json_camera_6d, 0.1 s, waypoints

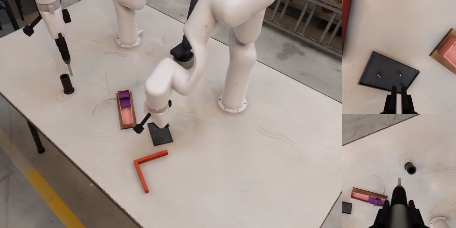R -412 -267 1169, -1 65 76, -47 -67 57, 30. L -51 30 1202, -2 43 90, -70 -65 29, 7. Camera 1001, 1 -65 -76
{"right": {"position": [-0.412, -0.267, 1.169], "rotation": [-0.881, 0.354, -0.314, -0.473, -0.670, 0.573], "gripper": 0.030}, "left": {"position": [-0.051, 0.030, 1.202], "rotation": [-0.709, 0.628, -0.321, -0.705, -0.647, 0.292], "gripper": 0.007}}

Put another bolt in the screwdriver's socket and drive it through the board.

{"right": {"position": [-0.412, -0.267, 1.168], "rotation": [-0.882, 0.360, -0.303, -0.471, -0.671, 0.573], "gripper": 0.000}, "left": {"position": [-0.029, 0.056, 1.211], "rotation": [-0.499, 0.756, -0.424, -0.863, -0.386, 0.326], "gripper": 0.009}}
